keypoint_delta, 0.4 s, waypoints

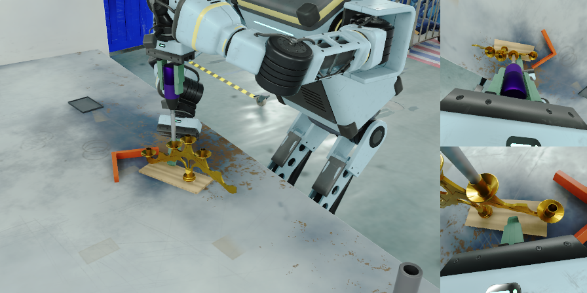R -126 657 1112, -18 71 -68, -97 0 26, 0. L -114 427 1075, 0 100 0, -80 0 60, 36. Base. Camera 1442, 0 48 88, 100 -1 0

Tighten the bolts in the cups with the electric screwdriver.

R500500500 L500509500529499479471499522 B500500500
